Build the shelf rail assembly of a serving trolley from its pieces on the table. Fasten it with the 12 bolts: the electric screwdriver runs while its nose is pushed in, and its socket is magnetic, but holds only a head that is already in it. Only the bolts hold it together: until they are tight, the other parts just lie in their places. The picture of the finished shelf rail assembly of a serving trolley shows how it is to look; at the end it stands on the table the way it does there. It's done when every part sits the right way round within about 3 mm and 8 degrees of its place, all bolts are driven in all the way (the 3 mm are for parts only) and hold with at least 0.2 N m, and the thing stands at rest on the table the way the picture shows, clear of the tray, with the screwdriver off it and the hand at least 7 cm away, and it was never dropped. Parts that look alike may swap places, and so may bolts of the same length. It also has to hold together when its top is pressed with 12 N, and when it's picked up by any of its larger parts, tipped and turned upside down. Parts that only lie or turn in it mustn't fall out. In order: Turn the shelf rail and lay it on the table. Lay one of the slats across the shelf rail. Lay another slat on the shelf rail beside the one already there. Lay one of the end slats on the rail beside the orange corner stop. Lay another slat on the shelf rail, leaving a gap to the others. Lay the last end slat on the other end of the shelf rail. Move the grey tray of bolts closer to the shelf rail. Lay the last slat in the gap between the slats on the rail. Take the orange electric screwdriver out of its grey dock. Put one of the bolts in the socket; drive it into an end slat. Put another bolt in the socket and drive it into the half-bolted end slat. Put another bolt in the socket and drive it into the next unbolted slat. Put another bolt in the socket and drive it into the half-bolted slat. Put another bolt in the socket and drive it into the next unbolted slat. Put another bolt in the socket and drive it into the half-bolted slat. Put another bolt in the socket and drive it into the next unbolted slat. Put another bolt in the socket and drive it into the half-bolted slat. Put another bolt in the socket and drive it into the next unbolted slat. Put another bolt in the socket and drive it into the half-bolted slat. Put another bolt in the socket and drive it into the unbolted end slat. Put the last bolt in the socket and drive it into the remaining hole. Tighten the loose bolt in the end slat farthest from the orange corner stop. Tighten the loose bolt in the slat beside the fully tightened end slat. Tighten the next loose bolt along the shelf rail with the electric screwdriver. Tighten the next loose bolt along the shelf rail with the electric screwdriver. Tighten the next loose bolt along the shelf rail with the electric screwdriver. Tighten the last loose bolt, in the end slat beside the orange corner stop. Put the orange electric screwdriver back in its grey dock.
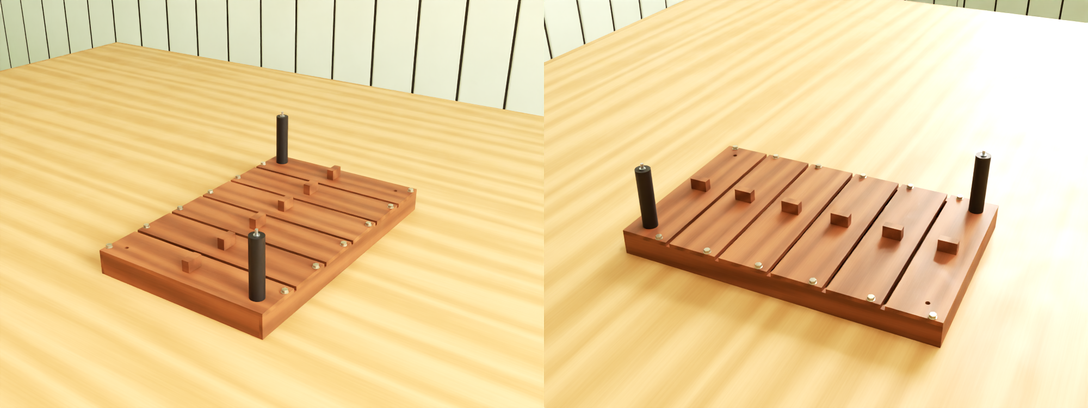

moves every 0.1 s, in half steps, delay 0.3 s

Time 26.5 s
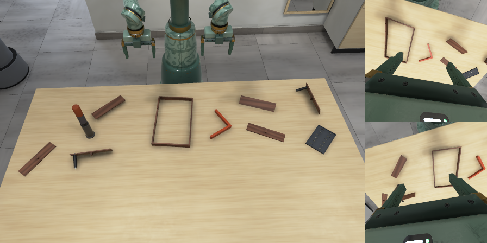C555 R449709488501600502600499503110e435655557 L537705486501600500600499504110e546654557

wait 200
R500504500 L500504500
R500514500e500516500 L500514500e500516500
R500526500e500530500 L500528500e500530500
R499538502e502544501 L501540503e497544501
R500548500e502550501 L500546500e497550501
R500558500e500560500 L500556500e500560500
R500564500e500568500 L500564500e500568500
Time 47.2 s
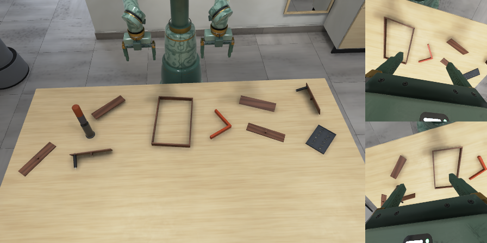C555 R449714488501600502600499503110e434658557 L537709486501600500600499504110e547657557

R500568500e500578500 L499568502e500578500
R499570502e500590500 L499570502e498590499
R502568501e500600500 L500570500e498598499
R502566501e500608500 L500566500e496606499
R500560500e498612499 L500560500e496612499
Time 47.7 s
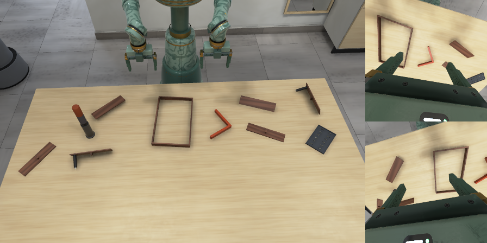C555 R449730488501600501600499503110e435671557 L537726486501600500600499504110e547669557

R500554500e498614499 L500554500e496612499
R500544500e498610499 L501544498e497610497
R500534500e498602499 L501532498e497600497
R500520500e498588499 L500520500e495586496
R500508500e501568498 Le495566496
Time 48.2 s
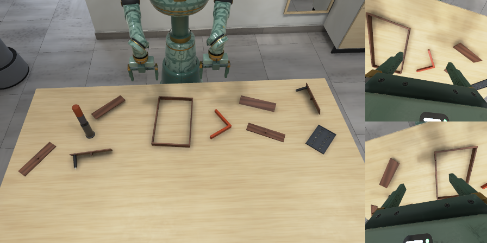C555 R449747488501600501600499503110e435683557 L537742486501600500600499504110e547682558

Re501546498 L500502500e497546497
hold
hold
hold
hold
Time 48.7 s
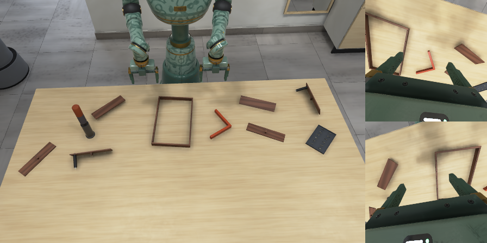C555 R449751488501600501600499503110e435696558 L537746486501600500600499504110e547694557

hold
hold
hold
R500500500
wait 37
L505500498498502499500
L515502495495506496500
L527504491492512493500
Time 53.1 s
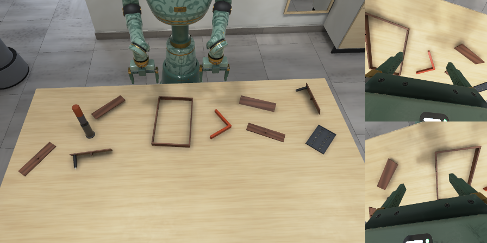C555 R449751488501600502600499503110e435696557 L537746486501600500600499504110e546695557

L541504488491518490500e532504506
L551504486488524487500
L561504481483530483500e551502512
L572502477481538477500
L580500476481546473500e573496516
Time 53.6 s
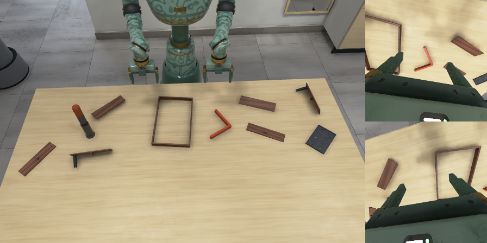C555 R449751488501600502600499503110e435697557 L544747483506600494600493494110e551696558

L588496474482554469500
L589490475482562463500e588486522
L589486475482568458500e591480525
L584480473484576453500e597470526
L573470468483586446500e602458519
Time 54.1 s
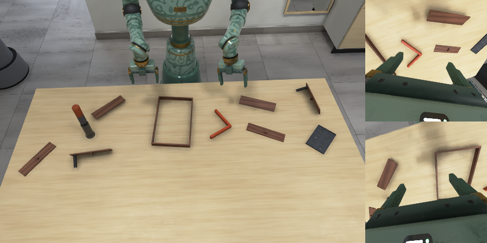C555 R449751488501600502600499503110e435696557 L564746476523593472584467458110e569695561

L549460457479594440500e596450512
L512452442474594440500
L468444427466592446500
L426440421460590454500
L387440427458592460500
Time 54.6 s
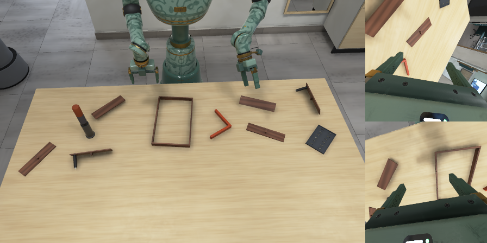C555 R449751488501600502600499503110e435696557 L580738466528571436510431428110e594686566

L359444442459594462500e507480449
L345458467463596464500e501478442
L347476495469598464500
L360500522477596461500e497474443
L384524544483594455500
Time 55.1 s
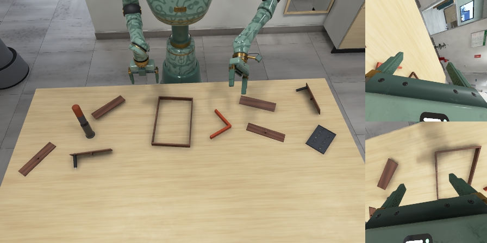C555 R449751488501600502600499503110e435697557 L553723450482539410436425481110e603677556

L414546559490592449500
L451564569499588444500e497466447
L490574569502580441500
L529578563505570438500e497464454
L559574553510562437500
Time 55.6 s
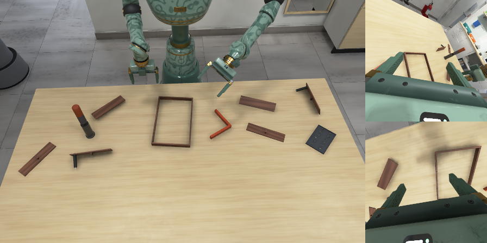C555 R449751488501600502600499503110e435696557 L523730461432545443427459555110e602671542

L584566542510554435500e496464460
L600552529510546437500
L609538517511538440500e495470470
L610524509509530444500
L603514502509522450500
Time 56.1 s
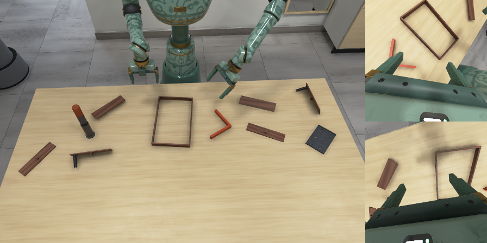C555 R449751488501600502600499503110e435696557 L537750477448584485456489589110e602662531

L592504496506518457500e495480481
L576496493505514465500
L558494495502508473500
L537494493501504481500
L517496496502502490500
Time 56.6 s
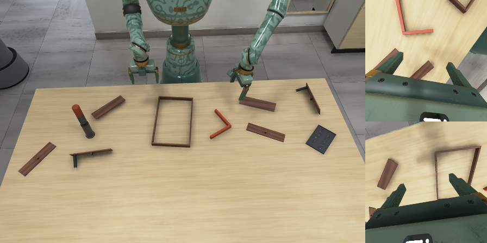C555 R449751488501600502600499503110e435696557 L565755479488599500476497597110e601655525

hold
hold
hold
hold
hold
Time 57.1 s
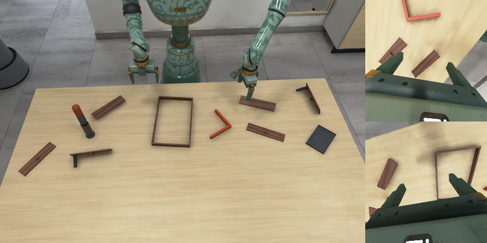C555 R449751488501600502600499503110e435696557 L572755478499600502478498598110e601652523

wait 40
R500500500
R500500496497498501500
R501502487494496504500
R502502477490492509500
R502504467485488511500e498500488
R504502457480484513500
R506502446474478518500e493496484
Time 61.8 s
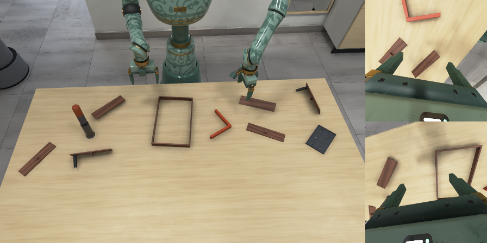C555 R449751487500600500600500504110e434696557 L572754478499600501478498598110e601653523

R506498436468472522500
R508494426464464527500e489494479 L500500500
R513488417460456531500e490494477
R523480410454448534500e486492475
R532470407451440537500e482490474
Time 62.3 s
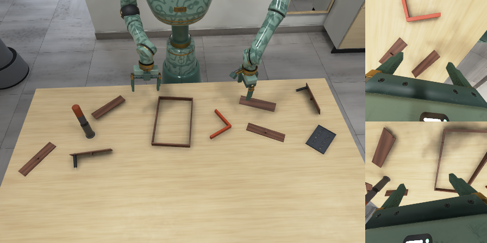C555 R450752474487597479596518520110e432695552 L572754478499600501478498598110e601652523

R547464413449428542500e481490473
R563464422449418549500e479488472
R582466440451410554500e477488472
R595476462454400557500e475486471
R605494490458394563500
